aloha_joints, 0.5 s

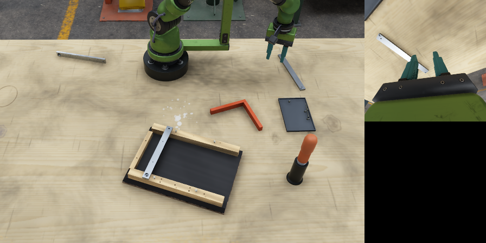R joints -47 36 51 108 -52 62 -61, 26 402 69, 0 0 -100, -36 -93 0, 40. Camera 1101 52 983, -64 1 -77, 1 100 0
[-0.814, 0.634, 0.891, 1.885, -0.916, 1.082, -1.058, 0.42]

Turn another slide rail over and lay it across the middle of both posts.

[-0.803, 0.690, 0.879, 1.822, -0.955, 1.106, -1.207, 0.50]
